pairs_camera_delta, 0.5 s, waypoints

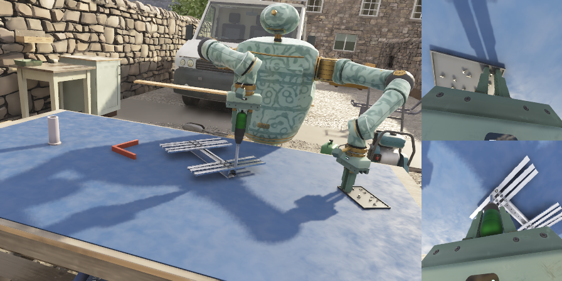R 100 -40 1055, -9 95 31, -100 -10 1, 34. L 469 160 1070, -9 95 31, -21 -32 92, 13. Base. Camera 457, 9 -95 -31

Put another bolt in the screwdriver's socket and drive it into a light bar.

R: position x=-1 y=+4 z=+1 rotation rx=+0.0 ry=+0.0 rz=+0.0 grip=-10 | L: position x=+7 y=-1 z=+1 rotation rx=+0.0 ry=-0.1 rz=+0.0 | base forward=+0 left=+0 turn_left=+0.0
